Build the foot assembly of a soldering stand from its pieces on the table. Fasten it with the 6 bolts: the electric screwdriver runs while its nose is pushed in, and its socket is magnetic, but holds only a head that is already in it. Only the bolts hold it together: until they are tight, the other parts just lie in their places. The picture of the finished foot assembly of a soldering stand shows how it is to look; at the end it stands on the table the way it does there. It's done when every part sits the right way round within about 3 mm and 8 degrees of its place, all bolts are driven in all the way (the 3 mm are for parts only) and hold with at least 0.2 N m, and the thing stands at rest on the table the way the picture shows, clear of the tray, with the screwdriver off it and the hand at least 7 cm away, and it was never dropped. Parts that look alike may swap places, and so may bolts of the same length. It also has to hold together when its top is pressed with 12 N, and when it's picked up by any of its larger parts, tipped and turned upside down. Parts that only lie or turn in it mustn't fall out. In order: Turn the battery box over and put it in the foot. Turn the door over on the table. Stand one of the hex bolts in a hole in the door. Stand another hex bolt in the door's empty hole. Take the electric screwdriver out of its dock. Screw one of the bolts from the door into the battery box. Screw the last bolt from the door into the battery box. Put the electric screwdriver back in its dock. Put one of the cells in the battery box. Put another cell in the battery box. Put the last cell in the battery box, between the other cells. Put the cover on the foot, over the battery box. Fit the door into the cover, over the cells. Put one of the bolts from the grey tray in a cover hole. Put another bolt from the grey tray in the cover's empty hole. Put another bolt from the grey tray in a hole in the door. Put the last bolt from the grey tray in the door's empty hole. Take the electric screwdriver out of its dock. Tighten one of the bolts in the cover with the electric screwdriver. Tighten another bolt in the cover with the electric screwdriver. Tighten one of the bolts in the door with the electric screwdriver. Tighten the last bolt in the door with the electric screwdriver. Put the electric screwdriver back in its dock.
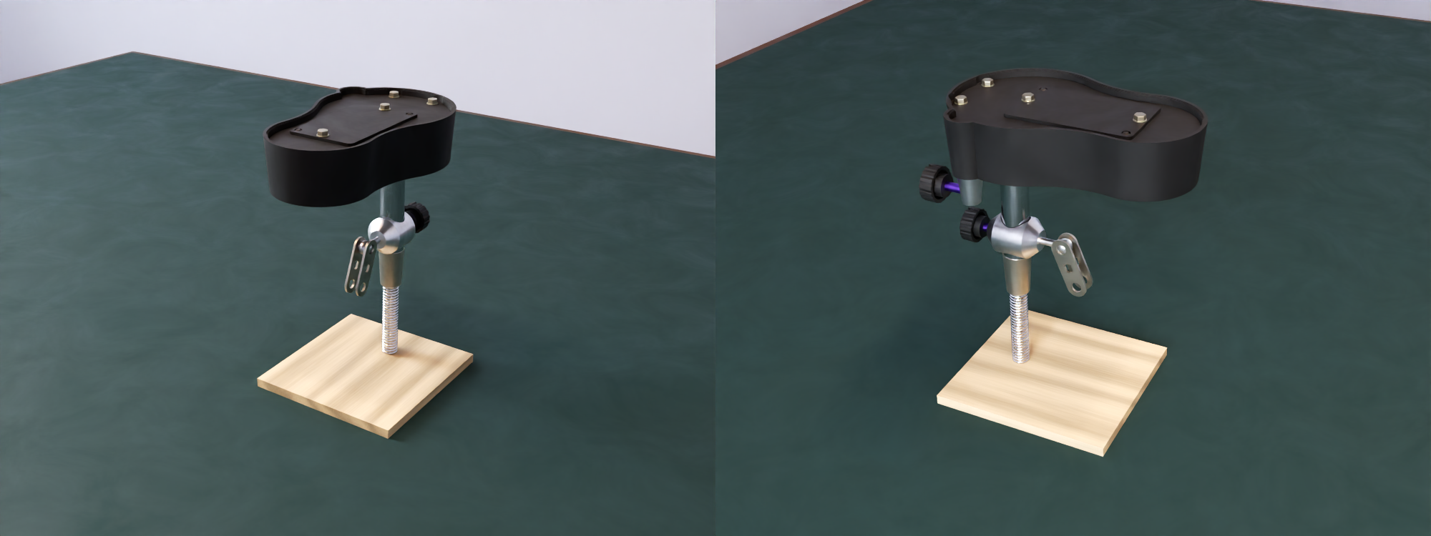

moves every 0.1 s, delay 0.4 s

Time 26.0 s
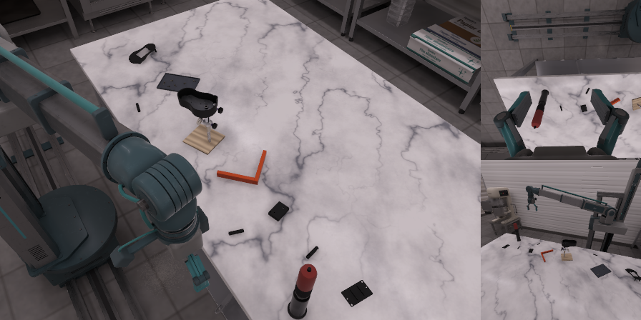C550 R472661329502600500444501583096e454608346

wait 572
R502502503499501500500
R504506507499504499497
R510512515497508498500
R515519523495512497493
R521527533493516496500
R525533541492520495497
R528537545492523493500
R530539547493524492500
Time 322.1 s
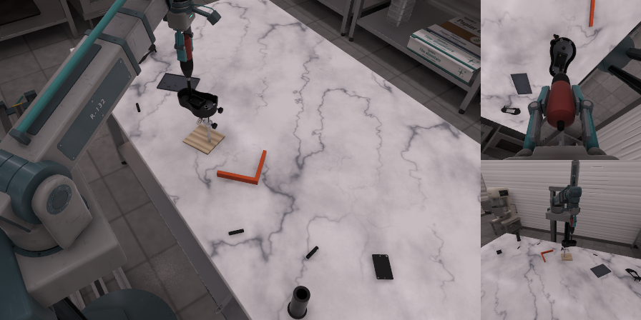C550 R457655485497600502472501404037e448603462

hold
hold
hold
R500500500
R500503500
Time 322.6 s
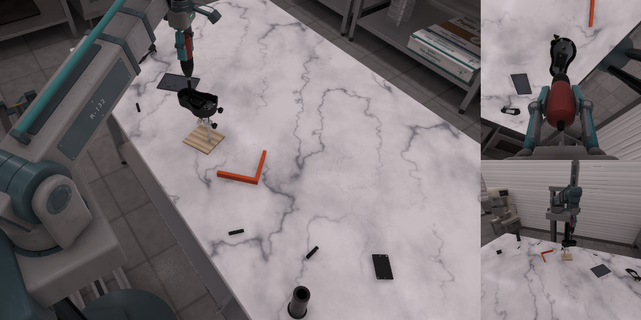C550 R457655485497600502472501404037e448603462

R500506500
R500508499
R500509499
R500507500
R500504500
R500499500
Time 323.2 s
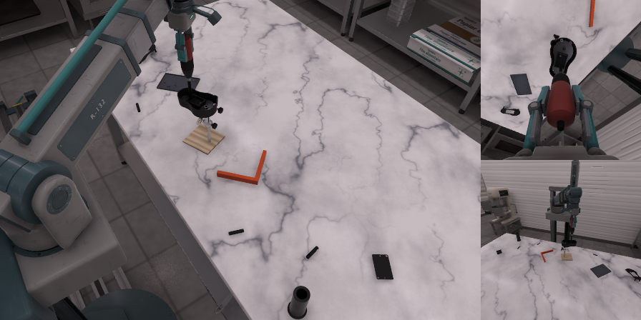C550 R457656485497600502472501404037e448604462

R500499500
hold
hold
hold
hold
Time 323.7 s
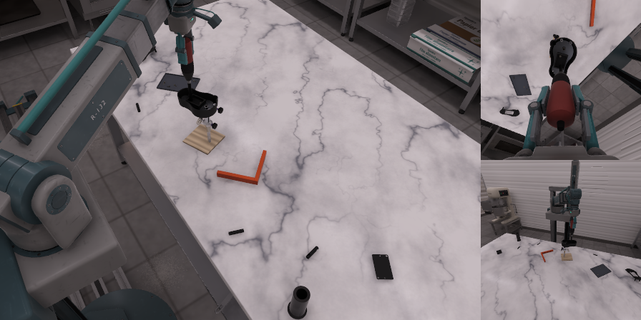C550 R457658485497600502472501404037e448605462

hold
R500500500
R500501500
R500502500
hold
R500503500
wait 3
R500502500
hold
R500503500
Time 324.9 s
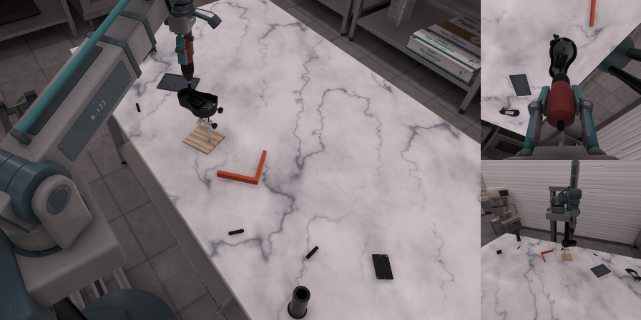C550 R457658485497600502472501404037e448606462

hold
hold
hold
hold
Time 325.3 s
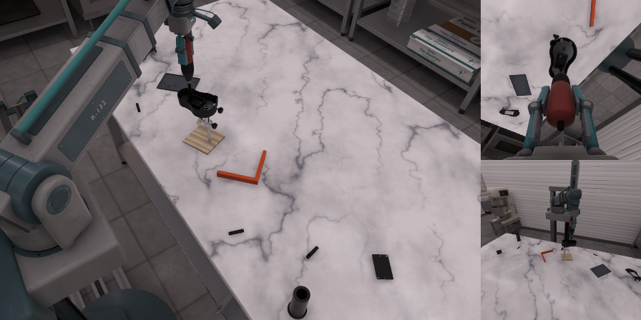C550 R457658485497600502472501404037e448606462

hold
hold
R500503500
hold
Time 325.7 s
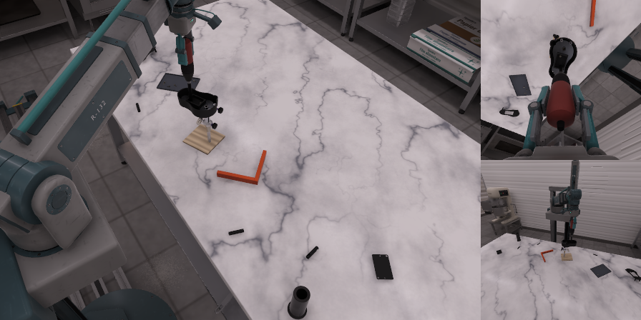C550 R457658485497600502472501404037e448606462

hold
hold
hold
hold
